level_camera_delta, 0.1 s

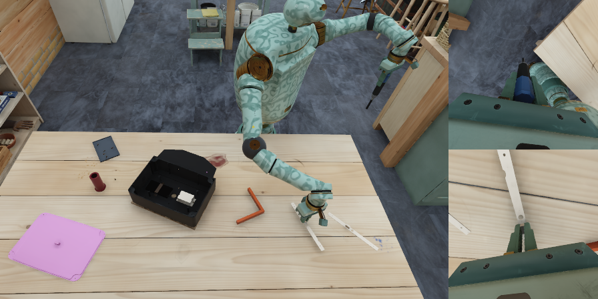R 382 1049 531, -2 100 -2, -92 -3 -39, 7. L 793 763 1112, 0 100 0, -85 0 -53, 27. Base. Camera 1083, 3 76 65, 100 -4 0

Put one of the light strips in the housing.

R500462500500500500493 L500499500500500500473 B500500500
